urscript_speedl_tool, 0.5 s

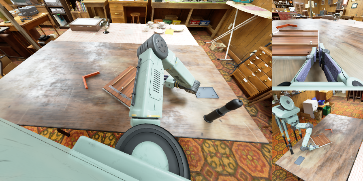R 154 493 492, -76 27 59, 61 0 79, 6. Base. Head 19 53. Camera 1286, 0 80 60, 100 0 0

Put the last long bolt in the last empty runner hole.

speedl(in_tool([0.050, 0.001, -0.003, 0.01, -0.52, 0.01]), a=5)
rq_move(255)
set_base([0.000, 0.000, 0.000])
set_head([0.00, 0.00])
